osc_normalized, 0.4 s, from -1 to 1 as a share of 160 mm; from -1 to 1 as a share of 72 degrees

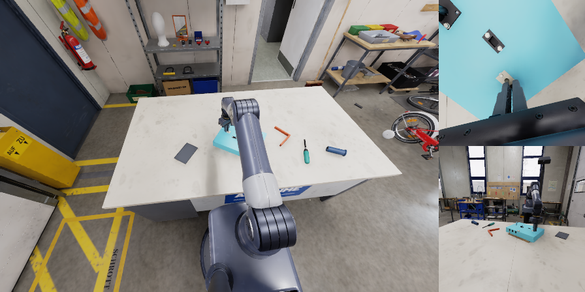R 700 24 81, -1 0 -100, -53 85 0, 6. Base. Head -6 54. Camera 15 146 842, 58 -6 -81, -10 -99 0

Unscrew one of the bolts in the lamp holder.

[0.005, -0.001, -0.005, 0.007, 0.002, 0.610, 1.00, 0.000, 0.000, 0.000, 0.000, 0.000]
